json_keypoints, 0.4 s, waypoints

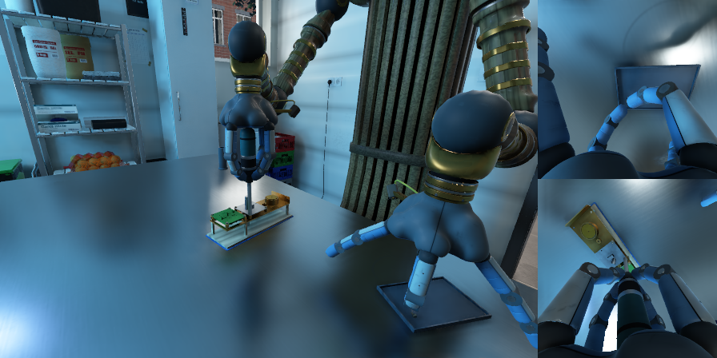R 639 31 172, 3 5 -100, 94 33 4, 24, tips 0 -20 177, 21 2 178, -2 24 178, -22 0 177. L 554 400 34, 5 -4 -100, -95 -30 -4, 8, tips 0 13 163, 146 0 157, 0 -14 163, -146 0 157. Base. Camera 945 519 345, -57 -76 -32, -80 60 1
{"right": {"points": [635.9, 25.1, 291.3, 618.6, 23.5, 170.6, 660.1, 38.1, 172.5], "thumb": [0.0, -20.0, 177.1], "index": [20.6, 2.5, 177.7], "middle": [-1.7, 23.6, 178.1], "ring": [-21.8, -0.2, 176.9]}, "left": {"points": [547.7, 404.5, 154.1, 540.5, 395.5, 33.8, 566.8, 403.7, 34.8], "thumb": [0.0, 13.2, 163.0], "index": [145.6, -0.1, 157.5], "middle": [-0.1, -14.0, 163.0], "ring": [-146.0, 0.2, 157.3]}, "base": [0.0, 0.0, 0.000]}

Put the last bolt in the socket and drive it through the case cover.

{"right": {"points": [636.0, 25.2, 287.7, 624.9, 25.0, 167.3, 652.7, 34.7, 168.3], "thumb": [2.0, 7.0, 159.1], "index": [-18.3, 3.3, 148.7], "middle": [-2.5, -15.5, 150.0], "ring": [16.2, 0.6, 148.9]}, "left": {"points": [547.7, 404.5, 155.7, 542.3, 392.0, 35.6, 564.8, 407.4, 36.1], "thumb": [0.0, 13.7, 162.3], "index": [145.4, -0.1, 157.3], "middle": [-0.1, -14.1, 162.9], "ring": [-146.1, 0.2, 157.2]}}
